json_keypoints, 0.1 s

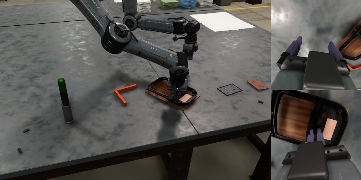R 471 0 33, -11 44 -89, 97 24 0, 12. L 427 272 91, -1 0 -100, 0 -100 0, 94. Base. Camera 783 -1008 758, -40 72 -56, 87 49 0
{"right": {"points": [483.8, -53.2, 139.6, 455.4, -4.1, 32.6, 486.7, 3.7, 32.8]}, "left": {"points": [427.9, 271.7, 211.4, 427.3, 214.8, 91.3, 427.0, 328.8, 91.4]}, "base": [0.0, 0.0, 0.000]}

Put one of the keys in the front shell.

{"right": {"points": [485.1, -53.2, 138.9, 448.5, -5.8, 32.2, 494.3, 5.8, 32.2]}, "left": {"points": [428.1, 271.5, 211.4, 427.6, 214.6, 91.4, 427.3, 328.6, 91.5]}, "base": [0.0, -0.1, 0.000]}
